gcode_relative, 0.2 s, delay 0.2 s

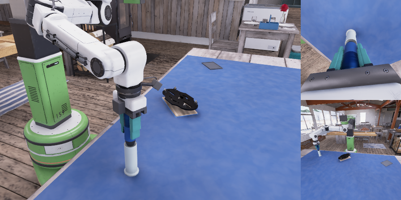R 725 -414 158, -1 0 -100, 91 -41 0, 34. Base. Camera 1021 -912 557, -37 81 -46, 91 42 0

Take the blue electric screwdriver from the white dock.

G91 G1 X0.1 Y0.0 Z11.4 A0.0 B0.0 C0.0 S0.0
